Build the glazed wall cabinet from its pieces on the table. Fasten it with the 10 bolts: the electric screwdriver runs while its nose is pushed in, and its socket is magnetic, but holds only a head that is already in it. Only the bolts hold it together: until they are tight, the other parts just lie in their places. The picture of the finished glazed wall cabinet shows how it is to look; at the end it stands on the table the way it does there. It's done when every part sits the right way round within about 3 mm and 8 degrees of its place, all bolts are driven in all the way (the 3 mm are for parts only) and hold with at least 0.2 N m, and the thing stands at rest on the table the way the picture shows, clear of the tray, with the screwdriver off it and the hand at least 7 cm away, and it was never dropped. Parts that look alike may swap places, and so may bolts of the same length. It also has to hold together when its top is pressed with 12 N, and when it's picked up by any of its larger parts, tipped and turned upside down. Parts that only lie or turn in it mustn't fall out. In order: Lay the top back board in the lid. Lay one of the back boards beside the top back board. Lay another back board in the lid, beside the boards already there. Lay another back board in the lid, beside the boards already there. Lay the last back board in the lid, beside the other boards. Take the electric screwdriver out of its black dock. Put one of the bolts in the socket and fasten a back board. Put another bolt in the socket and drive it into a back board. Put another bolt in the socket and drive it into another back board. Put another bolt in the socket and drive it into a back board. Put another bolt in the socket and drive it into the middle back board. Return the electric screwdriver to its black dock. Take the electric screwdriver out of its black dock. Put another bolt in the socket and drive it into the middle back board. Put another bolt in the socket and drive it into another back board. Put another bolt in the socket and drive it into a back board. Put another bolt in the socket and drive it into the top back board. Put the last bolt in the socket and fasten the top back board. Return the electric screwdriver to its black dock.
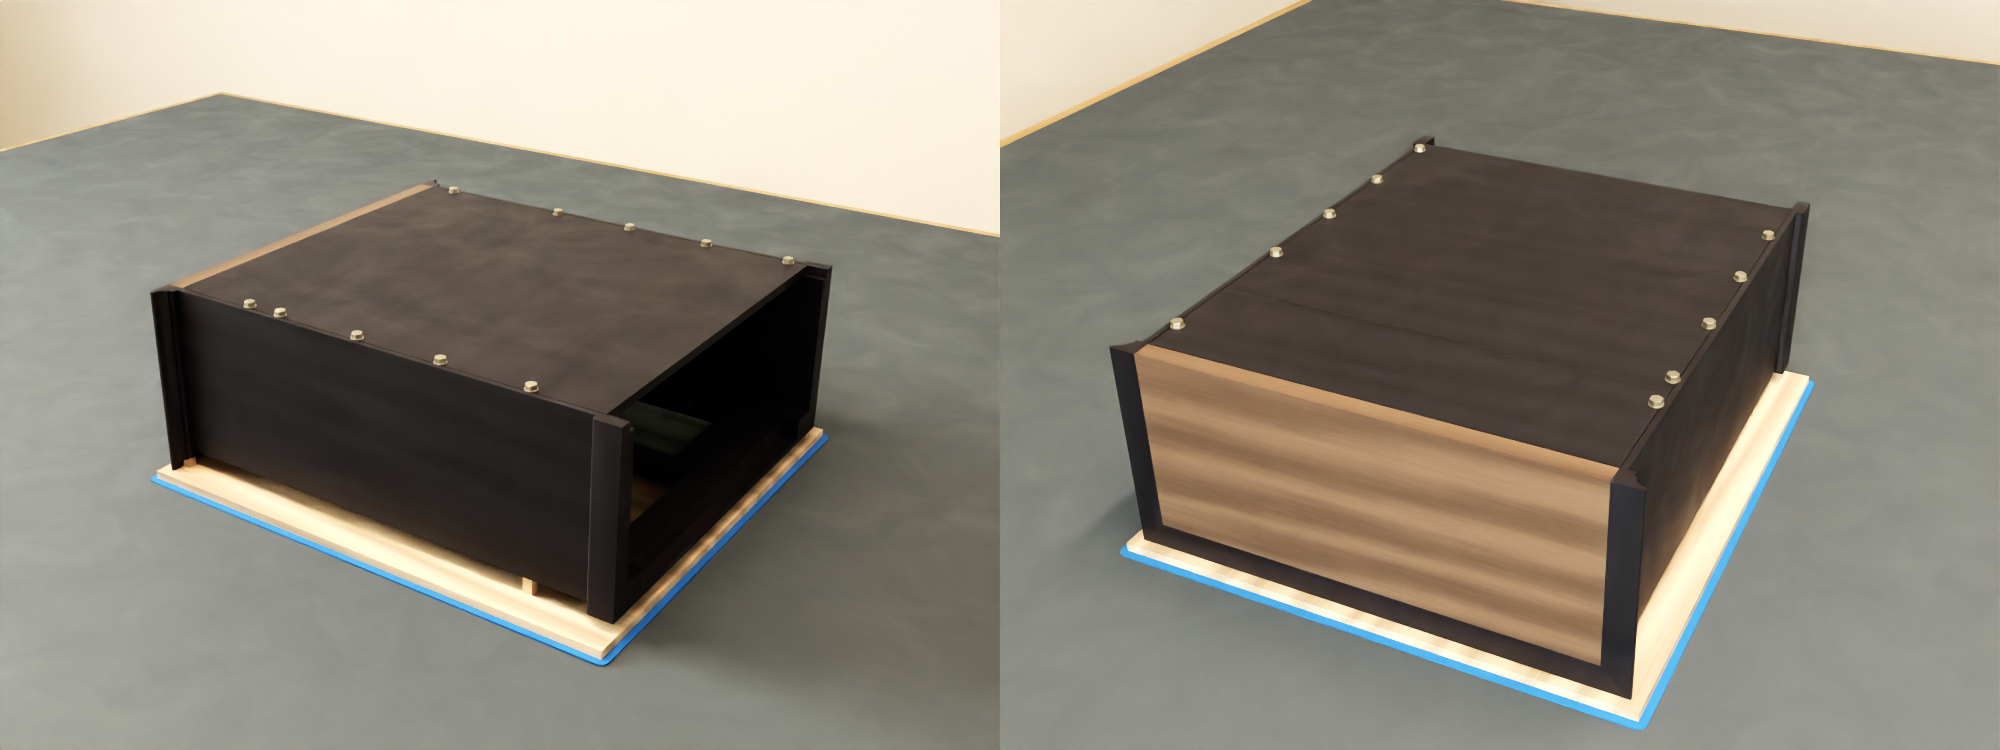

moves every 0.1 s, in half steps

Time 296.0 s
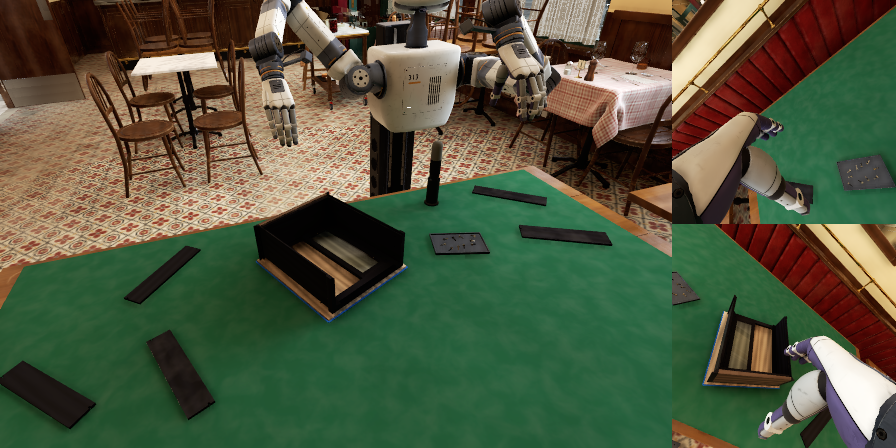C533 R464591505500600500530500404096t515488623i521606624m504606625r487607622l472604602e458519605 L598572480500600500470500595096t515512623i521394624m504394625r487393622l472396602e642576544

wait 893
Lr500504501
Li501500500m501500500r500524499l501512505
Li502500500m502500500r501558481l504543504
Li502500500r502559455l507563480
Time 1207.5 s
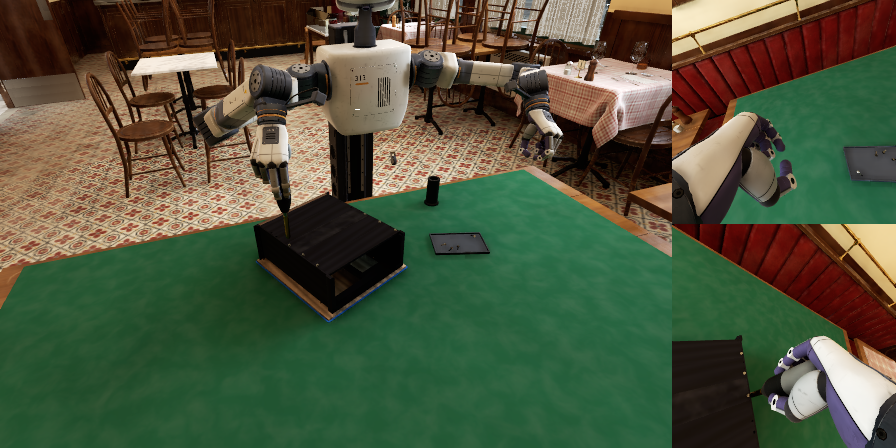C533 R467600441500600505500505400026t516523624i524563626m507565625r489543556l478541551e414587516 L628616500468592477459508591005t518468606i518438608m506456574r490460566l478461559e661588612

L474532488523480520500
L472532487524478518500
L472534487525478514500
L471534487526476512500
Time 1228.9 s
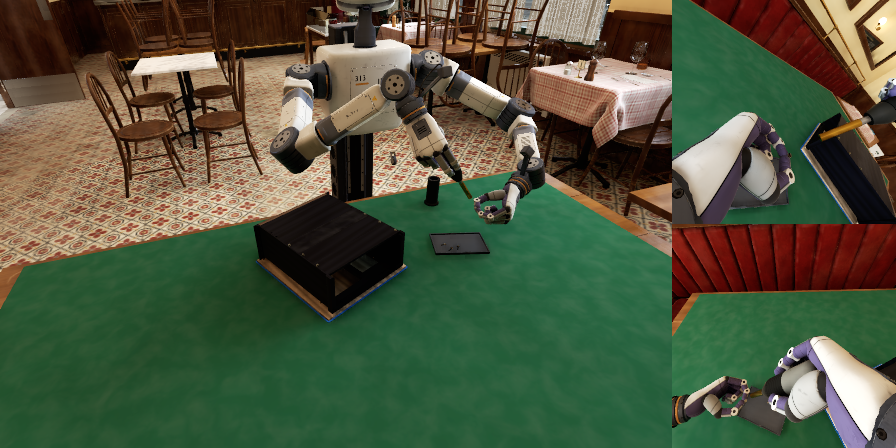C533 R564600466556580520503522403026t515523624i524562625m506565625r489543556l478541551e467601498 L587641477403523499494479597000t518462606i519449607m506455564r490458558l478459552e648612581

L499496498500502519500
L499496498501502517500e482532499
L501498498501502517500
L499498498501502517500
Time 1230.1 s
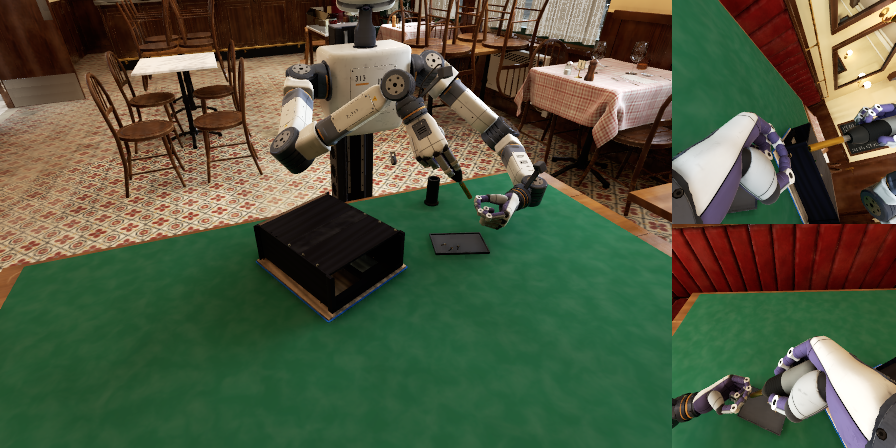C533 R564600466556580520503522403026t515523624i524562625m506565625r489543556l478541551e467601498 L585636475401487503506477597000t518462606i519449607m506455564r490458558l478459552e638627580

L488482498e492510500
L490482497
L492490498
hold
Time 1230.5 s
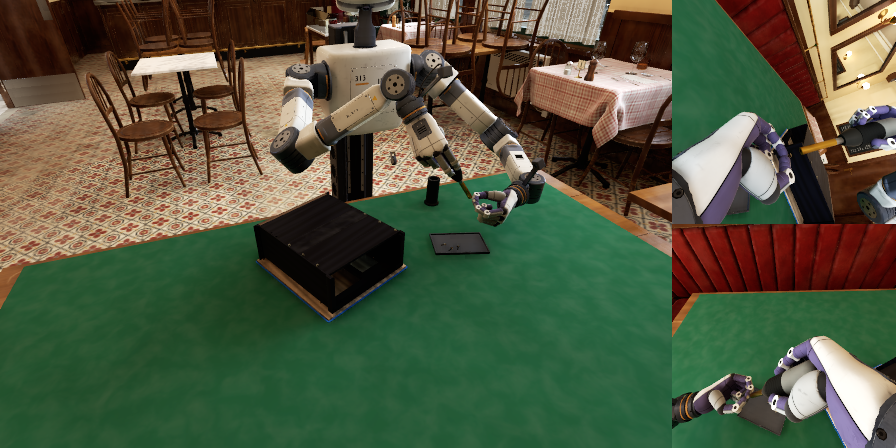C533 R564600466556580520503522403026t515523624i524562625m506565625r489543556l478541551e467601498 L583633475401487503506476597000t518462606i519449607m506455564r490458558l478459552e637628580

L498498499
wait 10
Li501504497
hold
hold
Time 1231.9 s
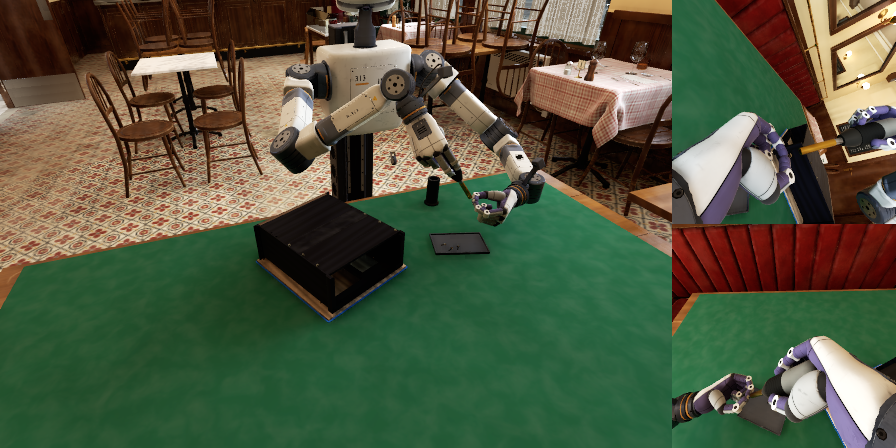C533 R564600466556580520503522403026t515523624i524562625m506565625r489543556l478541551e467601498 L583633475401487503506476597000t518462606i519449607m506455564r490458558l478459552e637628579

hold
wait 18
R499498502502504501500 L498498499498498501500
R499498502506508502500 L495494496493496502500
R499498502508512502500 L491492495489496503500
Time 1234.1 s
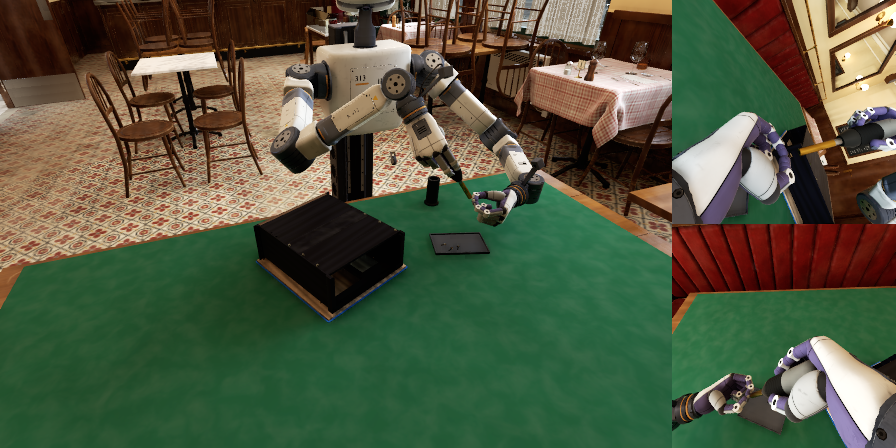C533 R564600467556580520501524403026t515523624i524562625m506565625r489543556l478541551e468600498 L583633474401486502505478597000t518462606i519449607m506455564r490458558l478459552e636629580

R500498500508512502500 L492490493489496503500
R498500499506510502500 L493492496491496501500
L495496496
L494496498
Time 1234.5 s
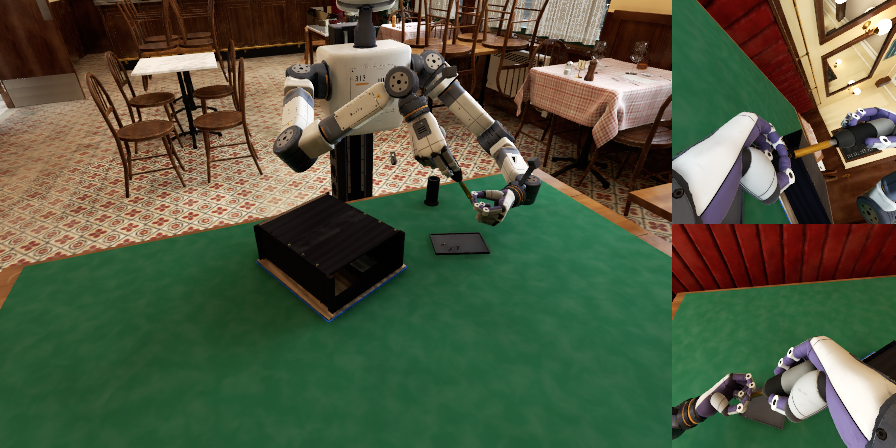C533 R564600466557580519494527404026t515523624i524562625m506565625r489543556l478541551e469600498 L581631473401485500503484599000t518462606i519449607m506455564r490458558l478459552e634631579

L496496499t501498499
hold
L496498501
Lt500497499
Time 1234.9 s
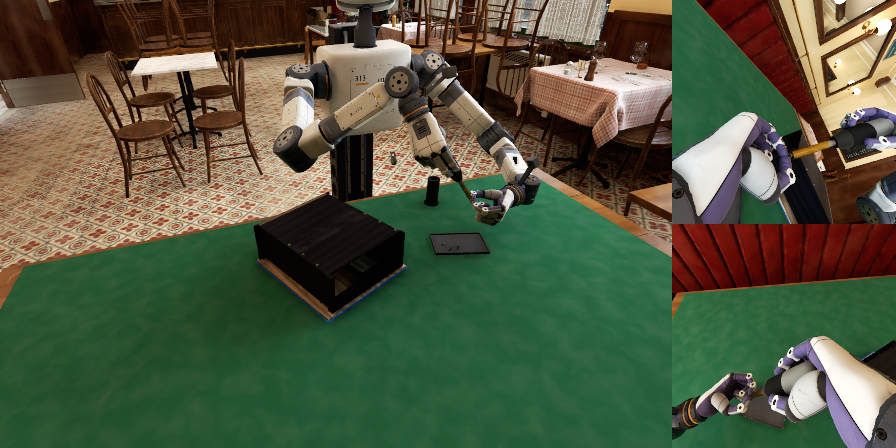C533 R564600466557580519494527404026t515523624i524562625m506565625r489543556l478541551e469600498 L581631473401485500503484599000t519462606i520449607m506455564r490458558l478459552e634631579

L495498503
L498498501501500498500
L498498499500502494500
L501498498500504485500
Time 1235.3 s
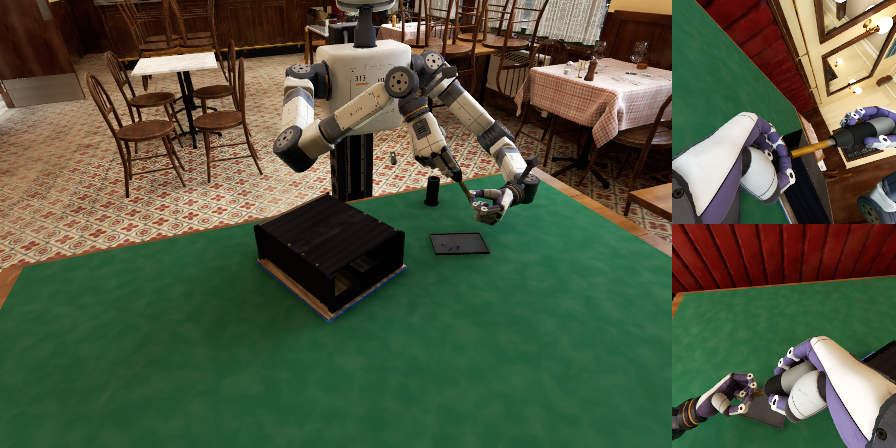C533 R564600466556580519494527404026t515523624i524562625m506565625r489543556l478541551e469600498 L580630473401487501503484599000t519462606i520449607m506455564r490458558l478459552e634631579

L502498501499506477500
L502496501499508470500
L502494501497508468500
L502494501498508466500
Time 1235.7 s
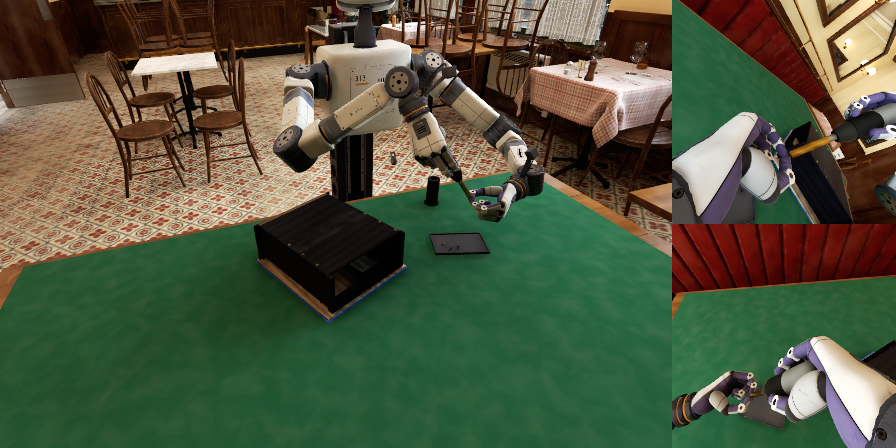C533 R564600466556580519494527404026t515523624i524562625m506565625r489543556l478541551e469600498 L580631473400505505505484599000t518462606i520449607m506455564r490458558l478459552e638624577

L502494501498508466500i500503498
L502494501500508466500
L502494499499506468500
R500498500504506501500 L502494499496502472500
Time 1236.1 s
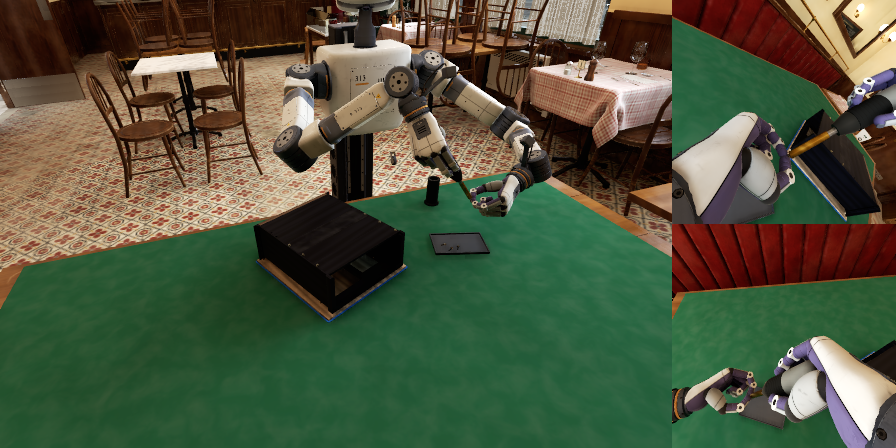C533 R564600466556580520494528404026t515523624i524562625m506565625r489543556l478541551e469600498 L581631473404528510506484599000t518462606i519449607m506455564r490458558l478459552e642616574

R499498502510514503500 L500496500495498475500
R499496502506508502500 L500498500498500485500t499496498i500502500
R499496502496492499500 L500498500503504497500
R499498502489482496500 L499500498506508506500t500496498
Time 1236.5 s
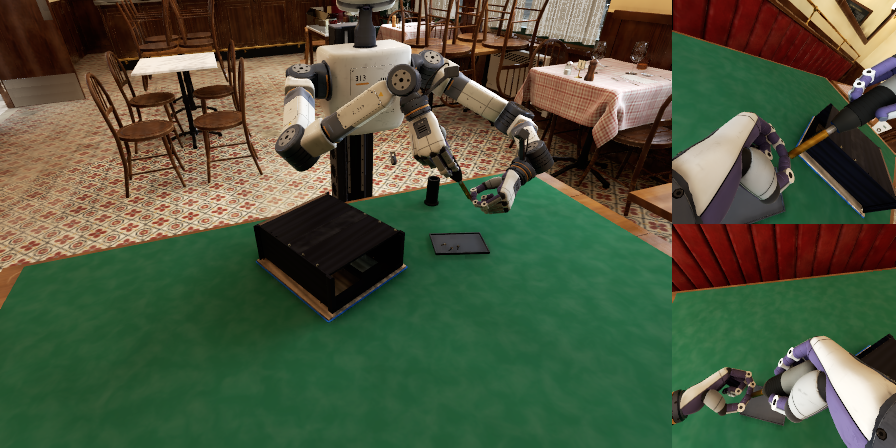C533 R564600467556580520491530405026t515523624i524562625m506565625r489543556l478541551e470599497 L581630473408538511505484599000t518461606i519450607m506455564r490458558l478459552e644612573

R499498502487478496500 L499500498505510510500i500503499
R500498500492488498500 L500500500504504507500
R500498500502502501500t502524493 L499500502499498504500t500496498
R499498502506508502500 L501500502498496501500
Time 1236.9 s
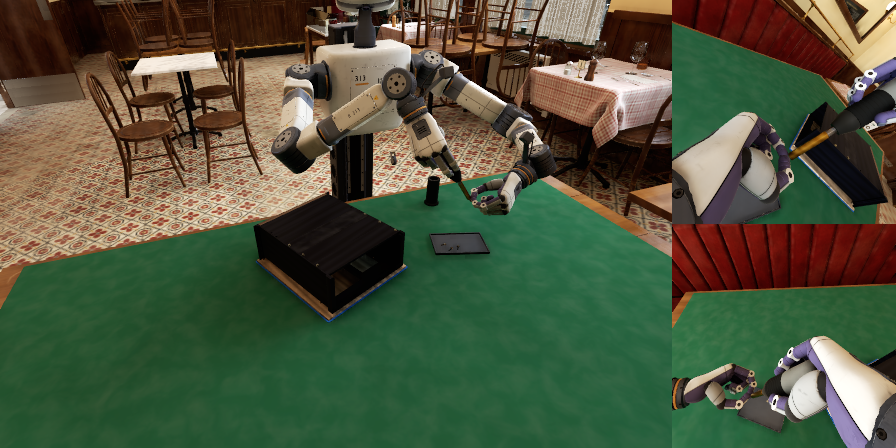C533 R564600466556581520499525403026t515523624i524562625m506565625r489543556l478541551e469600498 L581630473407533514509482598000t518461606i519450607m506455564r490458558l478459552e642614572

hold
hold
hold
hold
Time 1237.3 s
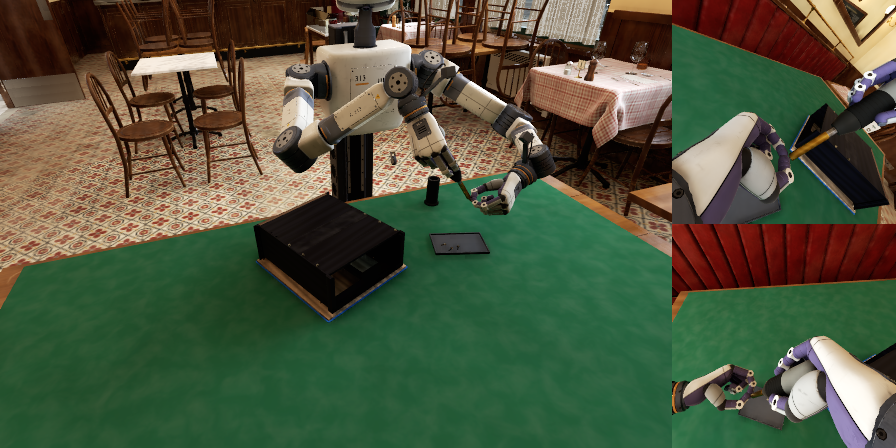C533 R564600467556581520497526404026t515523624i524562625m506565625r489543556l478541551e469600498 L581630473407533513508483598000t518461606i519450607m506455564r490458558l478459552e642614572

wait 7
Rt503525493
hold
hold
hold
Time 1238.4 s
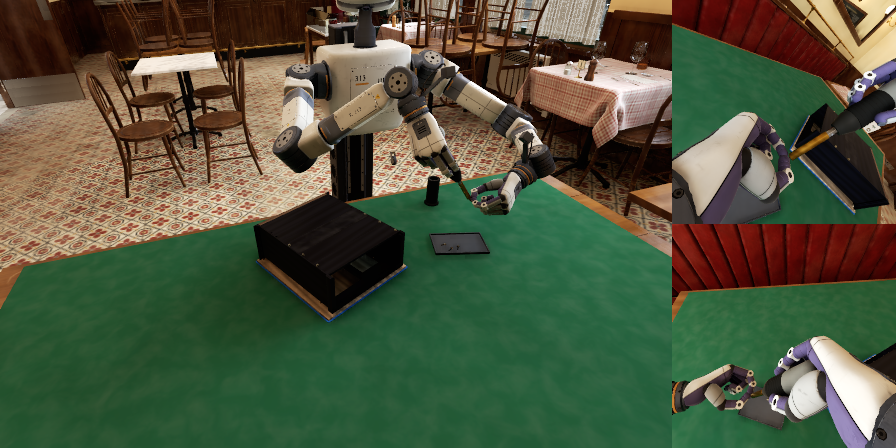C533 R564600467556581520497526404026t515523624i524562625m506565625r489543556l478541551e469600498 L581630473407533513508483598000t518461606i519450607m506455564r490458558l478459552e642614572

hold
hold
hold
hold
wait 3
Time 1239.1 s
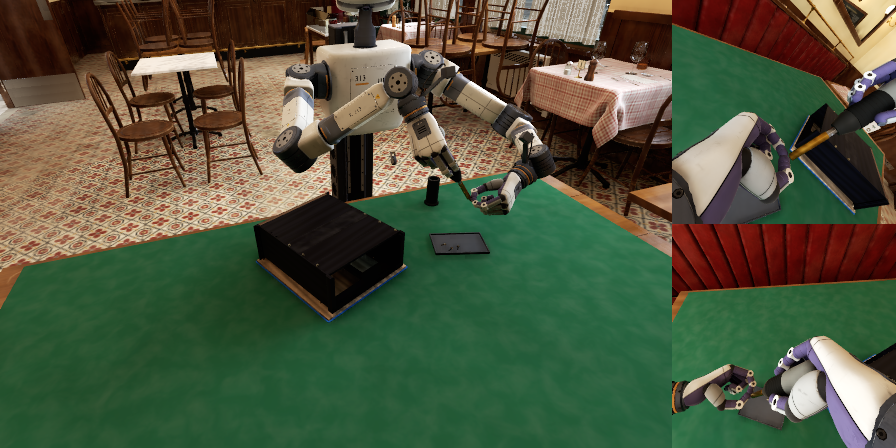C533 R564600467556581520497526404026t515523624i524562625m506565625r489543556l478541551e469600498 L581630473407533513508483598000t518461606i519450607m506455564r490458558l478459552e642614572

hold
hold
hold
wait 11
Rt504525493
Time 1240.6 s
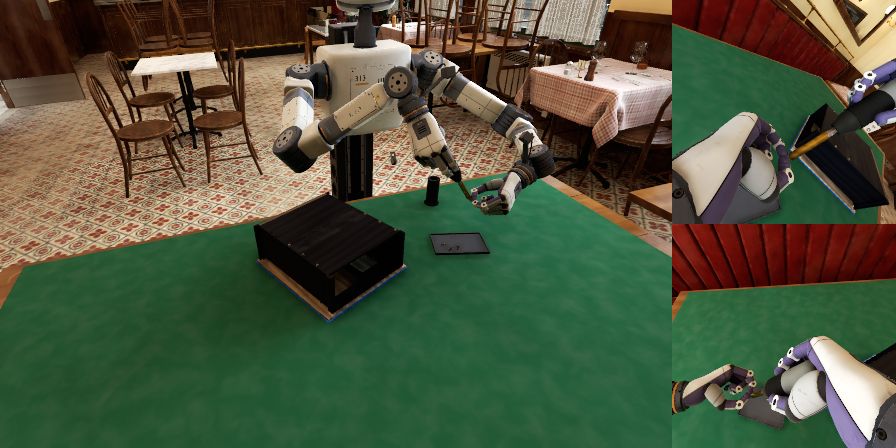C533 R564600467556581520497526404026t515523624i524562625m506565625r489543556l478541551e469600498 L581630473407533513508483598000t518461606i519450607m506455564r490458558l478459552e642614572

hold
hold
hold
Rt503524493
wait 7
Rt502524493
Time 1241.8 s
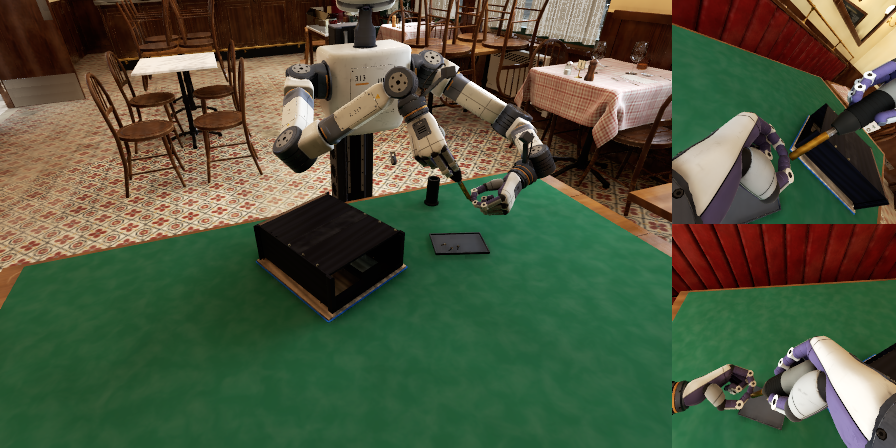C533 R564600467556581520497526404026t516523624i524562625m506565625r489543556l478541551e469600498 L581630473407533513508483598000t518461606i519450607m506455564r490458558l478459552e642614572

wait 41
Ri498489496
hold
hold
hold
hold
hold
hold
hold
hold
hold
hold
hold
hold
hold
hold
hold
Rt502525492
hold
hold
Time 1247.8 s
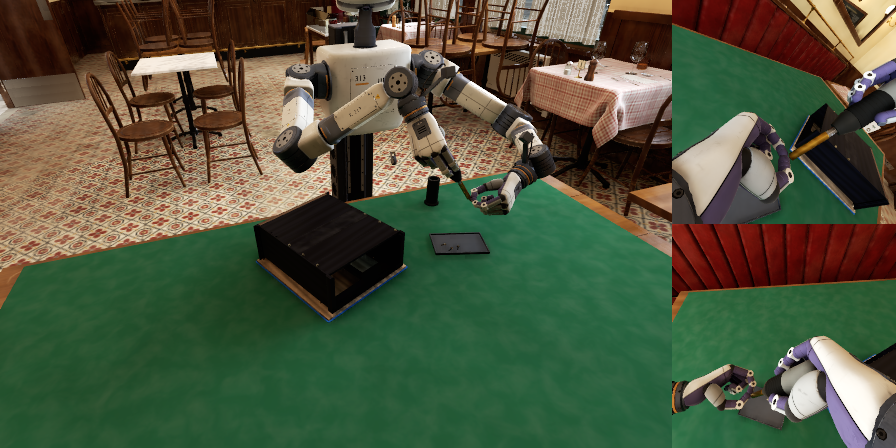C533 R564600467556581520497526404026t515523624i523562625m506565625r489543556l478541551e469600498 L581630473407533513508483598000t517461606i519450607m506455564r490458558l478459552e642614572

hold
hold
hold
hold
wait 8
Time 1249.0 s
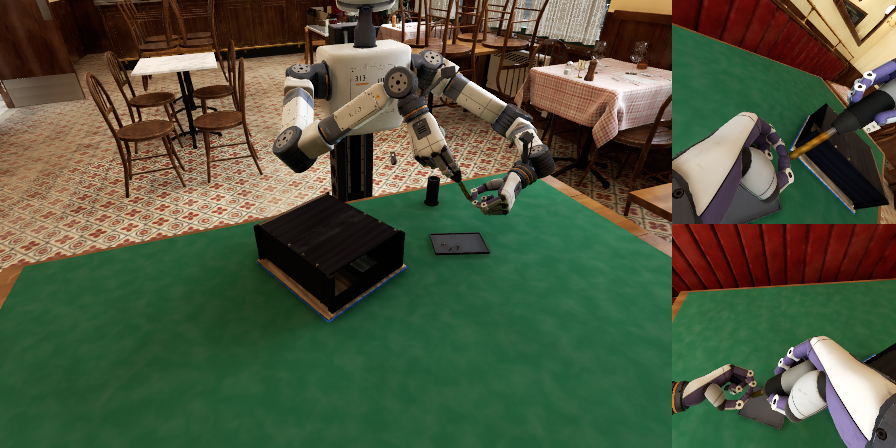C533 R564600467556581520497526404026t515524624i523563625m506565625r489543556l478541551e469600498 L581630473407533513508483598000t517461606i519450607m506455564r490458558l478459552e642614572

hold
Lt500497499i500502499
L502502501m500500501
Lm500501502r500500501l500500501
L503506503i500501499
